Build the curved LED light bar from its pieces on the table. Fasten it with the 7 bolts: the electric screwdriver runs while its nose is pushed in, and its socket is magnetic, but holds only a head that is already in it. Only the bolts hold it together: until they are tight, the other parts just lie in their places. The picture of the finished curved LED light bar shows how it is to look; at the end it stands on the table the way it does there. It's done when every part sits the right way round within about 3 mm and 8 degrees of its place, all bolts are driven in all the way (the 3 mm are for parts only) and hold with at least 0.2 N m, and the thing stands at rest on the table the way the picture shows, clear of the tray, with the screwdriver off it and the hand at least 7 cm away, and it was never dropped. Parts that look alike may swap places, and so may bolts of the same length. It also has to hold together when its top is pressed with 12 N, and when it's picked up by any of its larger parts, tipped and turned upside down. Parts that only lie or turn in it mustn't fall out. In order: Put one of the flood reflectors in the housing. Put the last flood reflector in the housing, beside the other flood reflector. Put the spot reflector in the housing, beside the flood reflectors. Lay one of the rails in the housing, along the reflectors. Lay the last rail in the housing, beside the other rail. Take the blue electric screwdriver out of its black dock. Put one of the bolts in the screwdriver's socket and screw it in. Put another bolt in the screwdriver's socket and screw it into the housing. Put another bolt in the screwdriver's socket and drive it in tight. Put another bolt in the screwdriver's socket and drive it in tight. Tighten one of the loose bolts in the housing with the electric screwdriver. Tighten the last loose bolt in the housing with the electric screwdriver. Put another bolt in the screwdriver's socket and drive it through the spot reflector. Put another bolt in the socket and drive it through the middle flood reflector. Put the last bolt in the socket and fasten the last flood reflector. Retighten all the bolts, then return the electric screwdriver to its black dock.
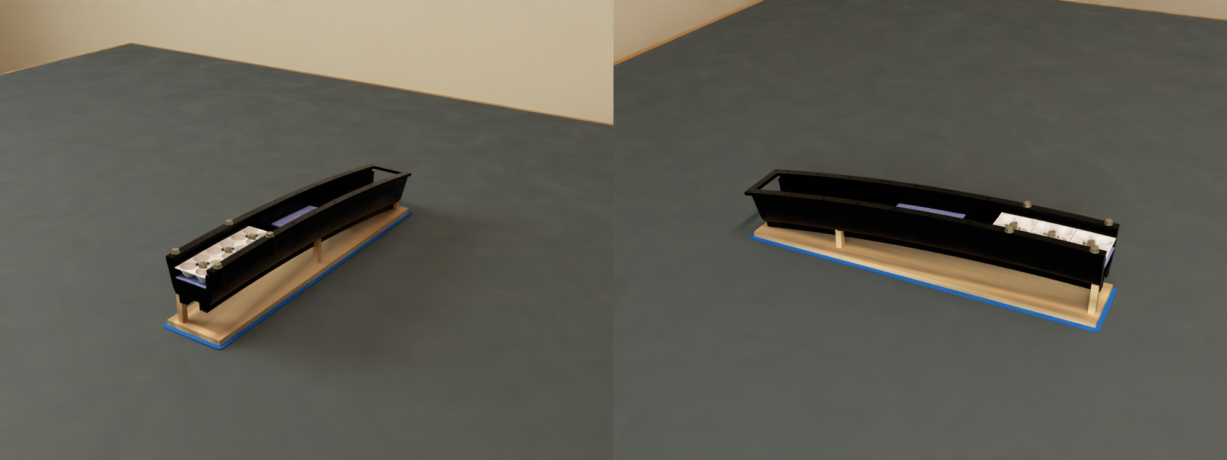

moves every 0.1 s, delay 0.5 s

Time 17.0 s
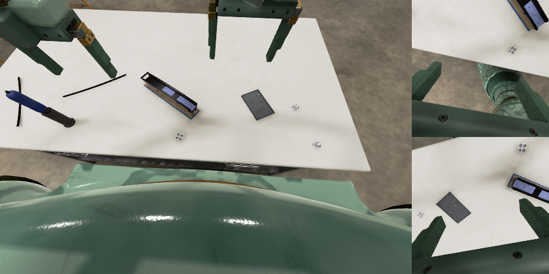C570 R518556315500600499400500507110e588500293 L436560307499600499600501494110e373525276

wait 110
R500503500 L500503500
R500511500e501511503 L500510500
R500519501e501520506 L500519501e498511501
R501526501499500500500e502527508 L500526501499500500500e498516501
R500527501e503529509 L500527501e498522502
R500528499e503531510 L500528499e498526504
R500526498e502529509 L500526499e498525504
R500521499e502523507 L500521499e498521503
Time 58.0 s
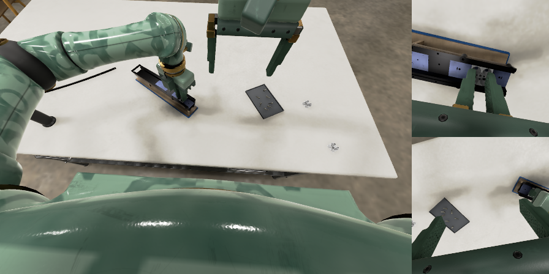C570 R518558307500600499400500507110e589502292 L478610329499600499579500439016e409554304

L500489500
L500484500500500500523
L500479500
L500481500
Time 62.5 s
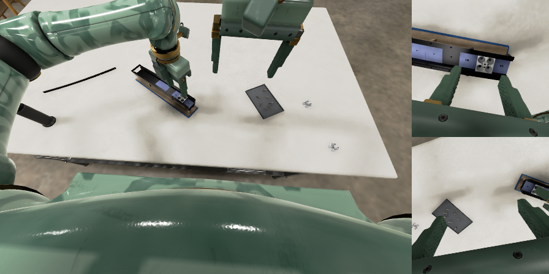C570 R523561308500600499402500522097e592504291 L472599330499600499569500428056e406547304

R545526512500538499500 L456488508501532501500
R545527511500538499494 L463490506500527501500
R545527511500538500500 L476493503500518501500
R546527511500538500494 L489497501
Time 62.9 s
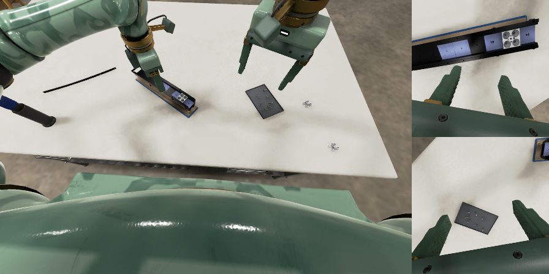C570 R540572314499600499425500566084e606512286 L453593333499600500528500404056e393547296

R546527512500537499500
R547528512500537499493
R546528512501538499500 L500499500500500500500
R544527512501538499494
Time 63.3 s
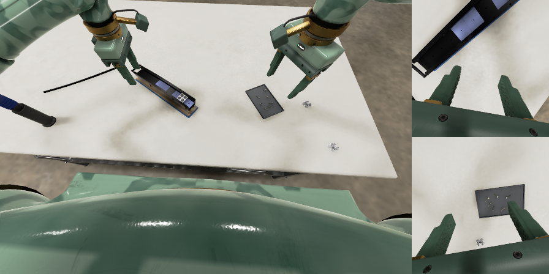C570 R556582318498600499465500594078e618521278 L440589335499600500495500400056e386547289

R543527513501538500500
R543527514500537500494
R542527513500536499500
R539525512501533499500
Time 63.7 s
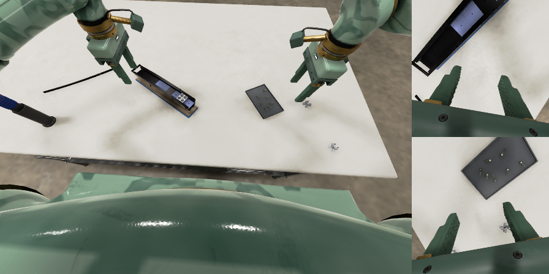C570 R576594324499600499520501598065e625529270 L440589335499600501494501400056e385547289

R531519509501527499500
R523514507501521500500
R513508505501512500500
R505503502501505500503
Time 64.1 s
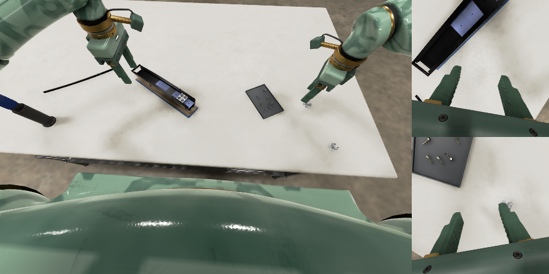C570 R597607330499600499572501569053e628535266 L440589335499600501494501400056e385547289

hold
R500499500500500499495
R500499500
R500499500500499500500
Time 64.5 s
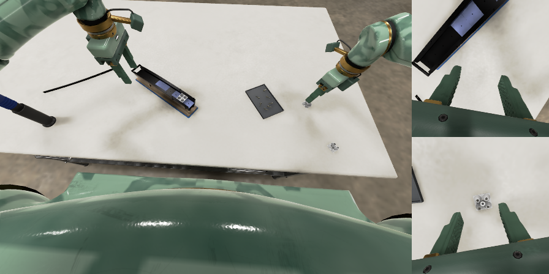C570 R606613332499600500587501548053e628539266 L440589335499600501494501400056e385547289

hold
hold
hold
hold
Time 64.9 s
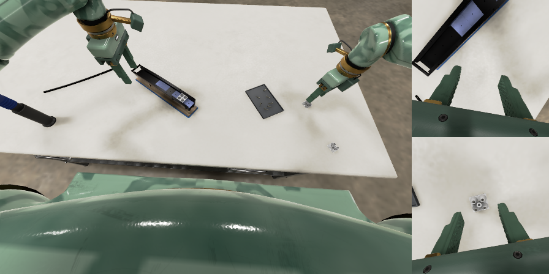C570 R606613332500600500588500547051e628539266 L440589335499600501494501400056e385547289

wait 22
R500501499
R500504499
R499509499500500500490
R499514499
R499517499500499500500
R499517498
R499514498
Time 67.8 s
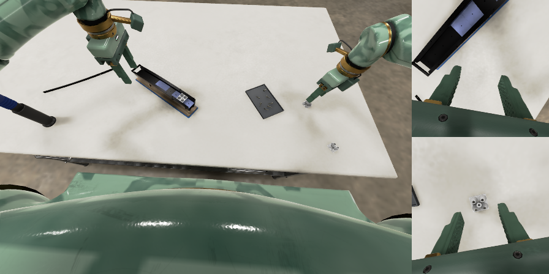C570 R606613332499600500588500548051e628539266 L440589335499600501494501400056e385547289

R500510499
R500505500
R500502500
hold
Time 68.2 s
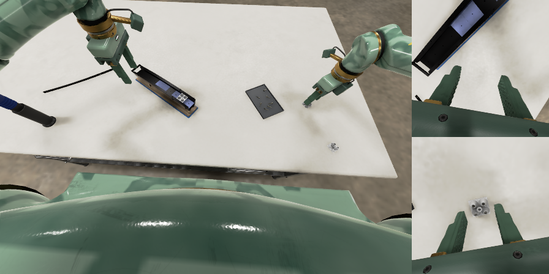C570 R605620332499600500587501549041e627542267 L440589335499600501494500400056e385547289

R500500499500500500490
hold
hold
hold
